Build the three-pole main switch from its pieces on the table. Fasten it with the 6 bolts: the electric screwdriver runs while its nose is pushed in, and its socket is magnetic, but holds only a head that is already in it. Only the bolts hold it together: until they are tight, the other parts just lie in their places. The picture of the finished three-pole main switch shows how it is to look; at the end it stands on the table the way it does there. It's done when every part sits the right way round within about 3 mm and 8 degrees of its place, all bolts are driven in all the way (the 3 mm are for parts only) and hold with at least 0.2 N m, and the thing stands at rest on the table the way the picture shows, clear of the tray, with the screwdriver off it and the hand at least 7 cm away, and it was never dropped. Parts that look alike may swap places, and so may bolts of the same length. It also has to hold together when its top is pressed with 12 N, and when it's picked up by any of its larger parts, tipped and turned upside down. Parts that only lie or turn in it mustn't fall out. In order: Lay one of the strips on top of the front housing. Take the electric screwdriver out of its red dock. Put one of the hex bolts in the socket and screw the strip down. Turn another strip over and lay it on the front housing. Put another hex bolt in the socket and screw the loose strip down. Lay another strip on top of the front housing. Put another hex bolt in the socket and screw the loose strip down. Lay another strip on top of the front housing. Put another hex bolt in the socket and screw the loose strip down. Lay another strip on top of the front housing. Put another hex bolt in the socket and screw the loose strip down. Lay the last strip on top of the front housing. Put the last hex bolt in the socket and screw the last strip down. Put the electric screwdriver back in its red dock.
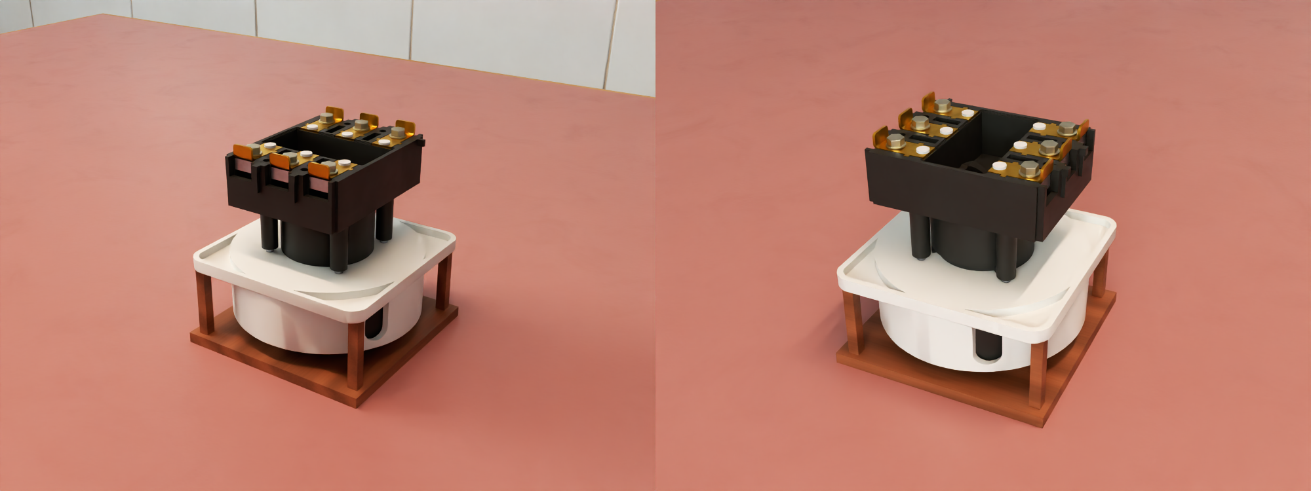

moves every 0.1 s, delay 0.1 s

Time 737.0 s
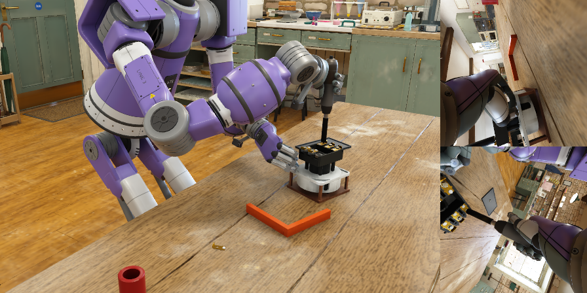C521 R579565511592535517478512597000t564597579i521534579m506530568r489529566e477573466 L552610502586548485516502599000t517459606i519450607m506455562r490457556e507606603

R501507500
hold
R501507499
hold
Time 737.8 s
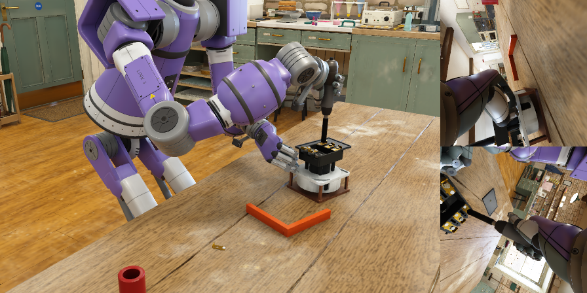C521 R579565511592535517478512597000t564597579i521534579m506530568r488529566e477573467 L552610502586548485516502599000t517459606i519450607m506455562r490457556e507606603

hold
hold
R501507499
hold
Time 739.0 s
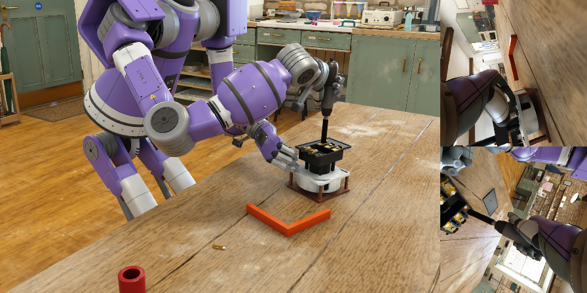C521 R579566512592536517478512597000t564597579i521534579m506530568r488529566e477573467 L552610502586548485516502599000t517459606i519450607m506455562r490457556e507606603

hold
hold
hold
Ri501502500m499502500r500502499
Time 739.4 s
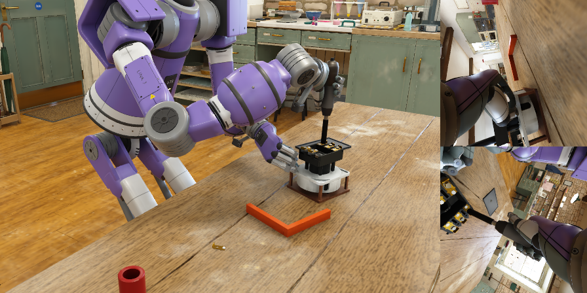C521 R579566512592535517478512597000t564596579i521535578m506531567r488530566e477574467 L552610502586548485516502599000t517458605i520451606m506455562r490457556e507606603

Ri500502500m499502502r501502502
R501505499m500501500r501501499
Ri500501499m500502501r501502501
Rr500502501
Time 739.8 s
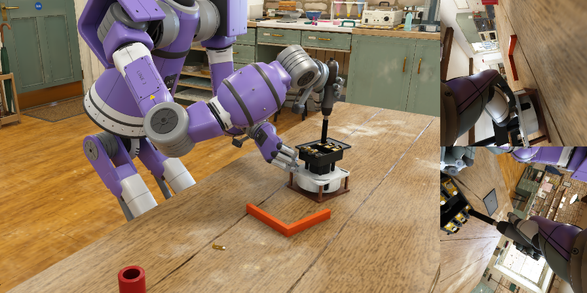C521 R579567511592535517477512597000t564596579i521536581m505531569r489531569e477574467 L552610502586548485516502599000t517458605i520451606m506455562r490457556e507606603

R500507500
R500508500r500502500
Rm500502500
Ri500501498
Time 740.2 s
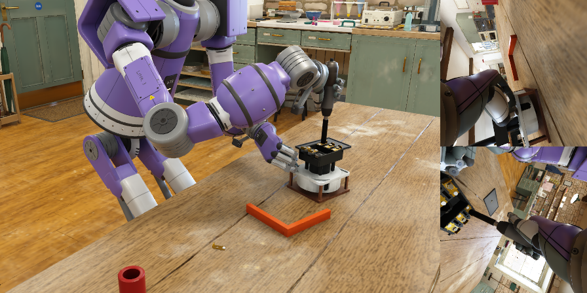C521 R579567511592535517478512597000t564596579i521537582m505532571r489532572e477574467 L552610502586548485516502599000t517458605i520450606m506455562r490457556e507606603

Ri500497493m500499493r500499490
hold
hold
hold
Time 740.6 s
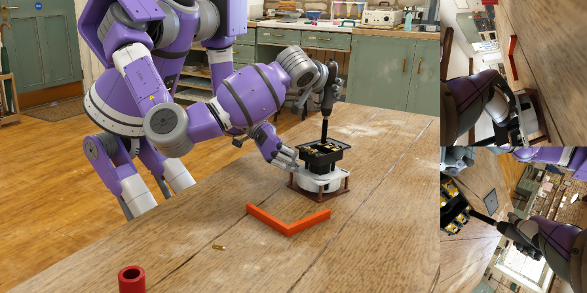C521 R579567512592535517478512597000t564596579i521535579m505530566r488530567e477574467 L552610502586548485516502599000t517458605i520450606m506455562r490457556e507606603

R501506499i501500497
hold
Ri500500498r500502496
R501505500
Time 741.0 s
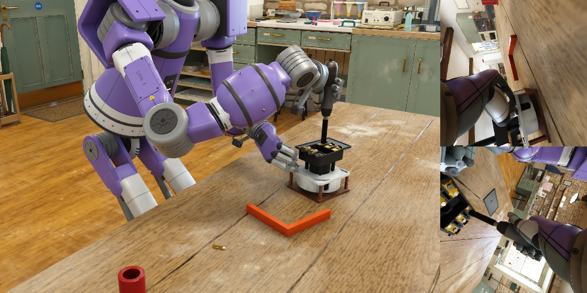C521 R579567512592535517478512597000t564597579i521534579m505530566r488529566e477574467 L552610502586548485516502599000t517458605i520450606m506455562r490457556e507606603

R501503500
R501501500
R500500499
R500498499
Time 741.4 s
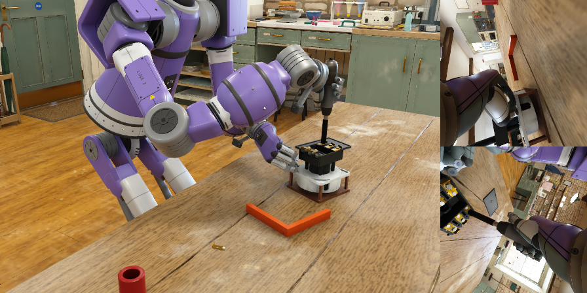C521 R579567512592535517478512597000t564597579i521534579m505530566r488529567e477574467 L552610502586548485516502599000t517458605i520451606m506455562r490457556e507606603

R501497499
R501496500
R500494500m500501498
R500493499
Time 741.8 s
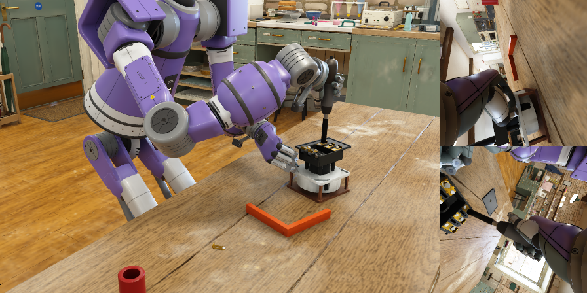C521 R579565512592535517478512597000t564597579i521534579m505530566r489529567e477574467 L552610502586548485516502599000t517458605i520451606m506455562r490457556e507606603

R500494499
R501495499
R501495499
R500495499
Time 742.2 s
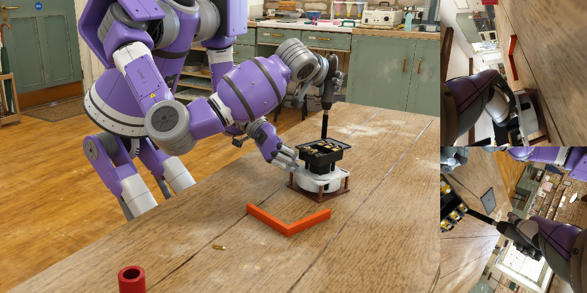C521 R579563512592535517478512597000t564597579i521534579m505530566r489529567e478573466 L552610502586548485516502599000t517458605i520451606m506455562r490457556e507606603

R500495500
R500495500
R501495500
R501496499
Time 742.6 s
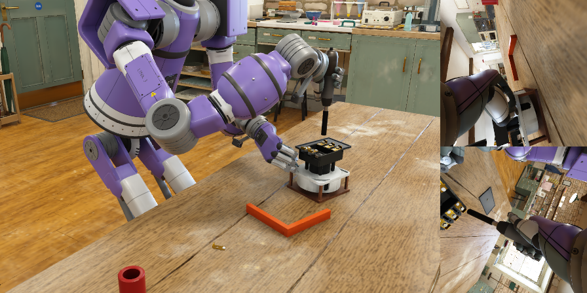C521 R579561512592535517478512597000t564597579i521534579m505530566r489529567e478572466 L552610502586548485516502599000t517458605i520451606m506455562r490457556e507606603

hold
hold
hold
hold
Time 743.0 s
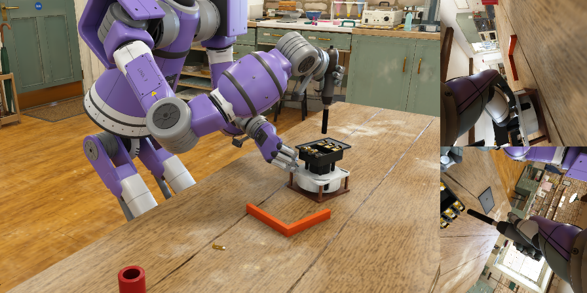C521 R579560512592535517478512597000t564597579i521534579m505530566r489529567e479571466 L552610502586548485516502599000t517458605i520451606m506455562r490457556e507606603

hold
hold
hold
hold
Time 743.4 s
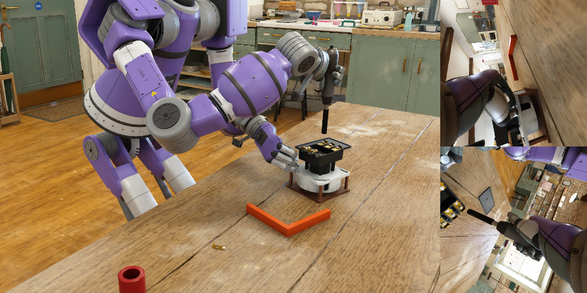C521 R579560512592535517478512597000t564597579i521534579m505530566r489529567e479571466 L552610502586548485516502599000t517458605i520451606m506455562r490457556e507606603

hold
hold
hold
hold
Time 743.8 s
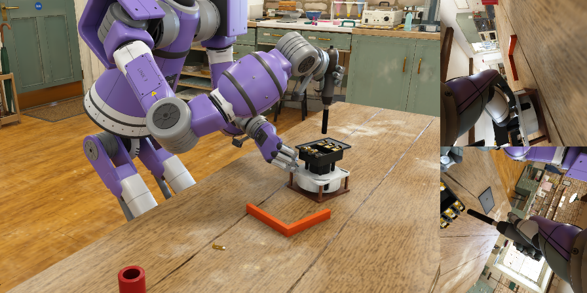C521 R579560512592535517478512597000t564597579i521534579m505530566r489529567e479571466 L552610502586548485516502599000t517458605i520451606m506455562r490457556e507606603

hold
hold
hold
hold
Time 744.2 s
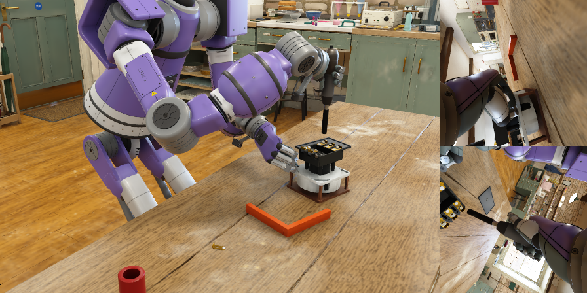C521 R579560512592535517478512597000t564597579i521534579m505530566r489529567e479571466 L552610502586548485516502599000t517458605i520451606m506455562r490457556e507606603

hold
hold
hold
hold
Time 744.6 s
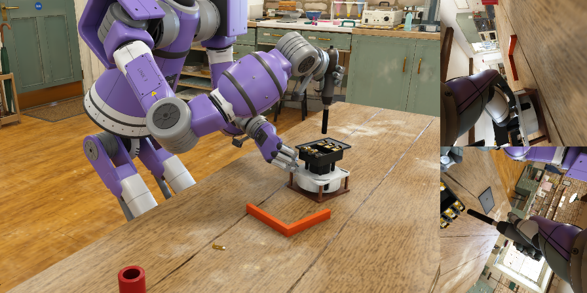C521 R579560512592535517478512597000t564597579i521534579m505530566r489529567e479571466 L552610502586548485516502599000t517458605i520451606m506455562r490457556e507606603

hold
hold
hold
hold
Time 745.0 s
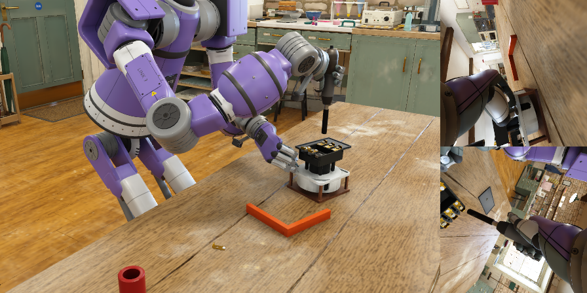C521 R579560512592535517478512597000t564597579i521534579m505530566r489529567e479571466 L552610502586548485516502599000t517458605i520451606m506455562r490457556e507606603

hold
hold
hold
hold
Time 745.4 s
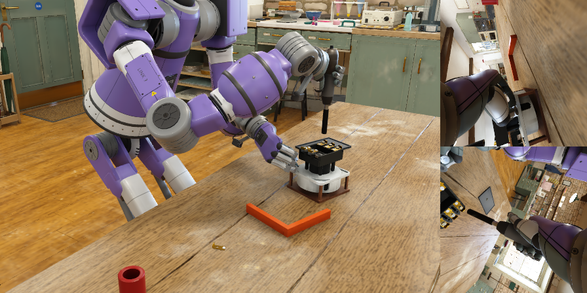C521 R579560512592535517478512597000t564597579i521534579m505530566r489529567e479571466 L552610502586548485516502599000t517458605i520451606m506455562r490457556e507606603

hold
hold
hold
hold
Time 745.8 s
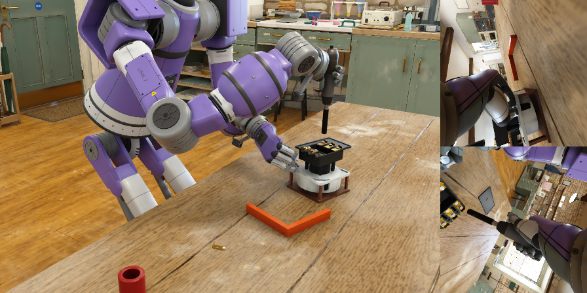C521 R579560512592535517478512597000t564597579i521534579m505530566r489529567e479571466 L552610502586548485516502599000t517458605i520451606m506455562r490457556e507606603

hold
hold
hold
hold
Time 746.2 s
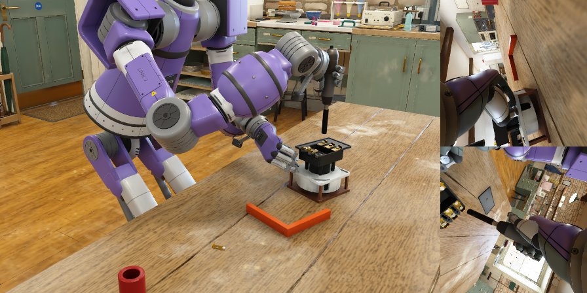C521 R579560512592535517478512597000t564597579i521534579m505530566r489529567e479571466 L552610502586548485516502599000t517458605i520451606m506455562r490457556e507606603

hold
hold
hold
hold
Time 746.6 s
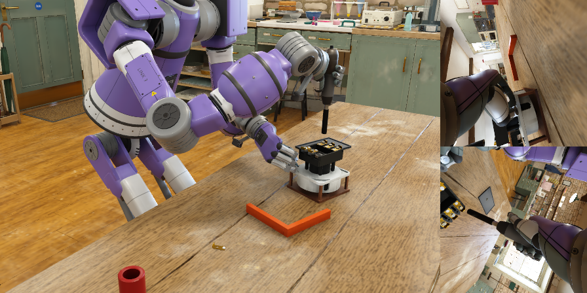C521 R579560512592535517478512597000t564597579i521534579m505530566r489529567e479571466 L552610502586548485516502599000t517458605i520451606m506455562r490457556e507606603

hold
hold
hold
hold
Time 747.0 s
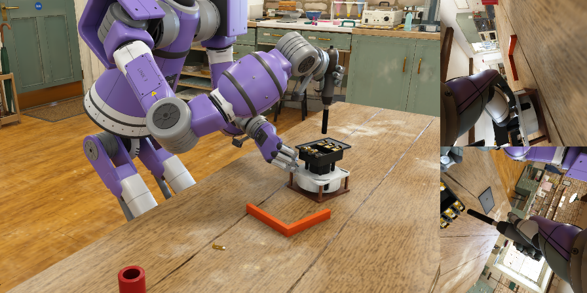C521 R579560512592535517478512597000t564597579i521534579m505530566r489529567e479571466 L552610502586548485516502599000t517458605i520451606m506455562r490457556e507606603

hold
hold
hold
hold
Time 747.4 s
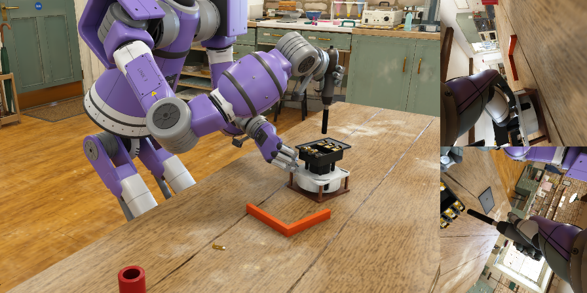C521 R579560512592535517478512597000t564597579i521534579m505530566r489529567e479571466 L552610502586548485516502599000t517458605i520451606m506455562r490457556e507606603

hold
hold
hold
hold
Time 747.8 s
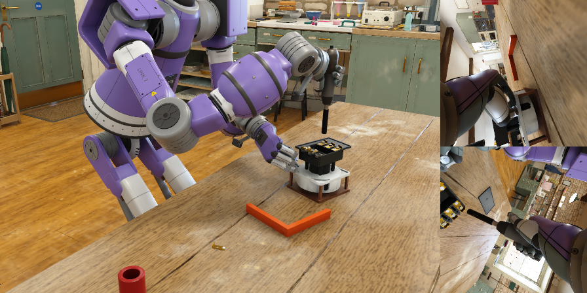C521 R579560512592535517478512597000t564597579i521534579m505530566r489529567e479571466 L552610502586548485516502599000t517458605i520451606m506455562r490457556e507606603

hold
hold
hold
hold
